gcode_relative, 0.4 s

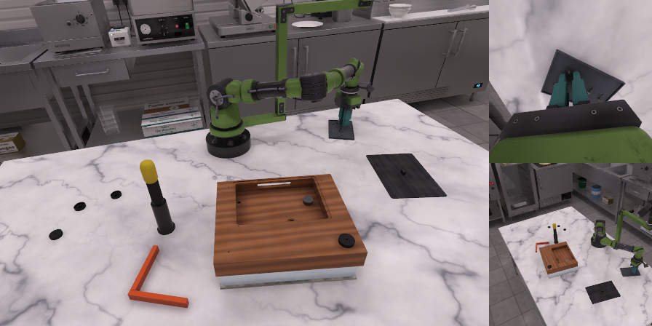R -1 481 22, 0 -1 -100, 98 18 0, 13. Camera 941 -127 592, -80 16 -58, 23 97 -5

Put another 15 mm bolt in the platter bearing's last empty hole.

G91 G1 X0.0 Y0.1 Z-5.8 A0.0 B0.0 C-0.5 S13.1
